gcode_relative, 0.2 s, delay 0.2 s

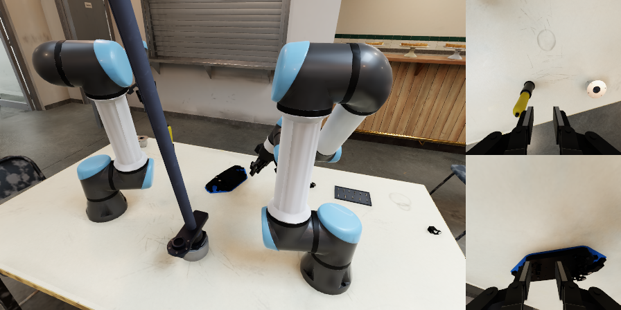R 409 -105 96, 14 42 -90, -89 45 7, 32. L 471 471 302, 1 0 -100, 32 95 0, 26. Camera -506 -309 682, 83 28 -48, 33 -94 1

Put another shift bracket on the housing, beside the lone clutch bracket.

T1 G91 G1 X15.0 Y-39.5 Z4.0 A-3.5 B2.2 C-3.1 S31.9
